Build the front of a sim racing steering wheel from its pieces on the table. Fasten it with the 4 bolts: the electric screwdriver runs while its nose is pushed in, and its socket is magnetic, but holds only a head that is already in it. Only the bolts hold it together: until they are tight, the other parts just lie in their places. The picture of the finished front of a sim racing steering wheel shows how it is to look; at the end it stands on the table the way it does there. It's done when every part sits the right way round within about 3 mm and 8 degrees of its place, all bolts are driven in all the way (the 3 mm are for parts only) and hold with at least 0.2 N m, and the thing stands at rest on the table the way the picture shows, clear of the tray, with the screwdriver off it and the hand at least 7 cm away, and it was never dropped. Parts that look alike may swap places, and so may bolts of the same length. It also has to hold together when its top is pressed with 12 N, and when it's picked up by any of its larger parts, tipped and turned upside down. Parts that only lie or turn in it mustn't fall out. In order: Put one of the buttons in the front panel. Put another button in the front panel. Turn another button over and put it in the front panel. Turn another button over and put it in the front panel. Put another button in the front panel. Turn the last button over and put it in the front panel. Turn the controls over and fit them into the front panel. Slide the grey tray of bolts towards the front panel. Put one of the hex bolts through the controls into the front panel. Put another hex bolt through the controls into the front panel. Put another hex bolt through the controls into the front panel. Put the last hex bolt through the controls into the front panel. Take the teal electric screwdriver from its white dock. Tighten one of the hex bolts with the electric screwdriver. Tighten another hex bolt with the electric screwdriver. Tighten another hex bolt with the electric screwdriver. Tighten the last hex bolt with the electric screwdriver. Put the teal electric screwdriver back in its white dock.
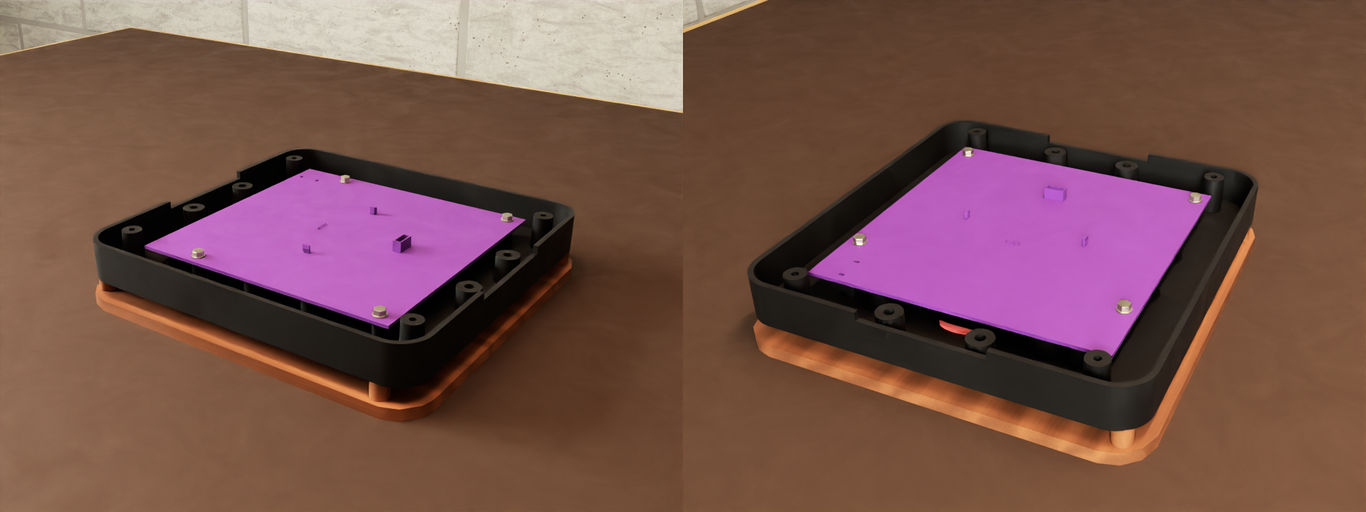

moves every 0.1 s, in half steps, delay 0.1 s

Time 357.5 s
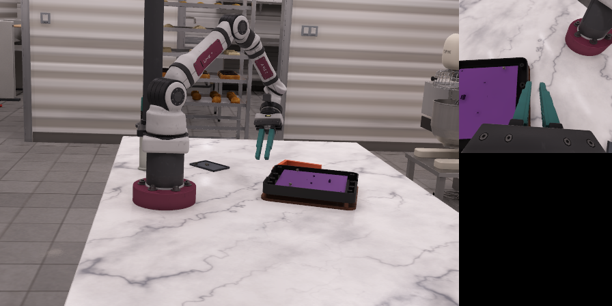C513 R527600685485576436407511535016

R455504571534516486500
R453502572534516486500
R450502575534514486500
R448500576536514485500
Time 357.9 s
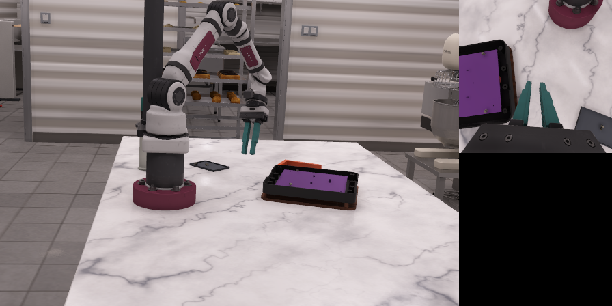C513 R518601699489589457412512546016

R446500577536514485500
R445498578534514486500
R442502580535514487500
R438510583535514487500
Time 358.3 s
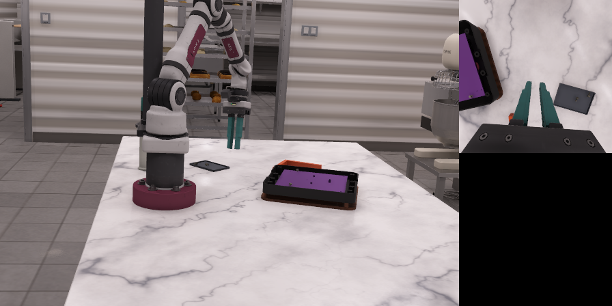C513 R507601715498598479418510556016

R437522581532514487500
R439532580531512488500
R441542573527510490500
R447546564526510492500
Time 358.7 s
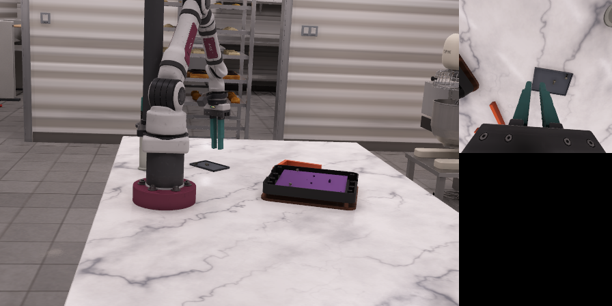C513 R494606732507600501424505565016

R459544546520508493500
R469540529515504497500
R484530516
R495520506
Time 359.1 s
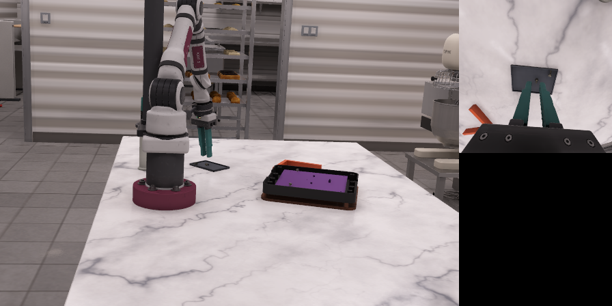C513 R486615740512599512427501568016

R500510500
R500504500500500500500
hold
hold
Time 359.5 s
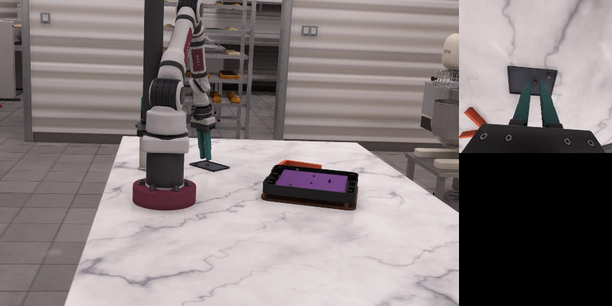C513 R486617741512599512427500569016

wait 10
R500504500
R502512499
R502518499502500499500
R502522499
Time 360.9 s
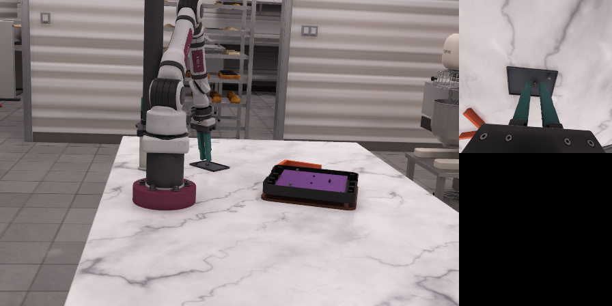C513 R486618741512599512427500568016

R502520499
R502514499
R500508500499500498484
hold
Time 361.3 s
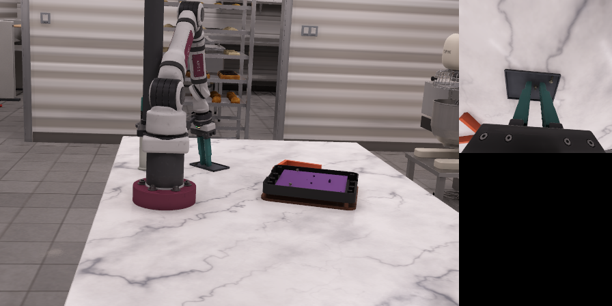C513 R487622741512598513427500569016

hold
hold
hold
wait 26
R500490500
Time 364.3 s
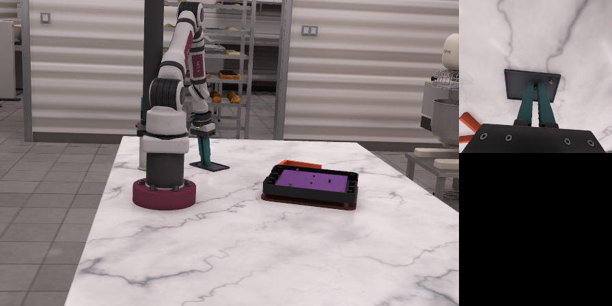C513 R487622741513598512427501568008

R500478500
R507470493498498501500
R520468483493494500500
R533456470486490500500
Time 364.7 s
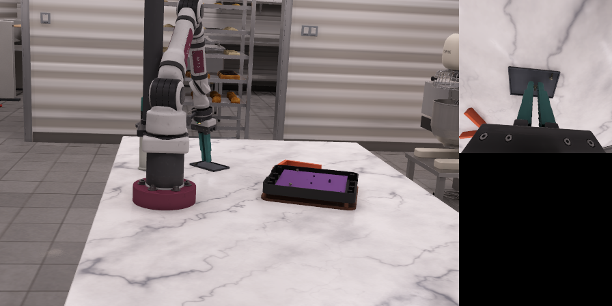C513 R487617740512599512426501568008

R543444460481486501500
R553440450477482502500
R559446444473480500500
R563460441470478499500
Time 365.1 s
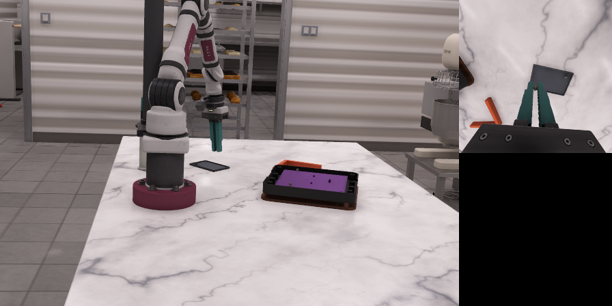C513 R497606731510599500419508558008

R568474437468476500500
R570486436468474500500
R567494436467474499500
R564498438467476499500
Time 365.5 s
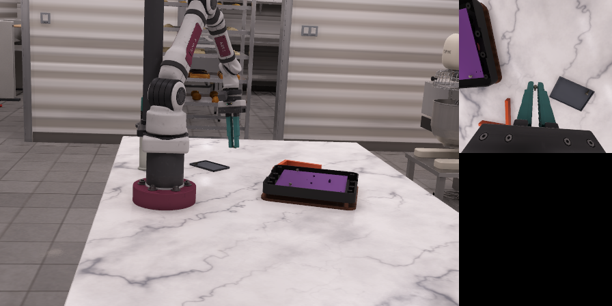C513 R510601718510598481410517541008

R563500441467476499500
R562502442468474500500
R561502445470474499500
R564500445470476499500
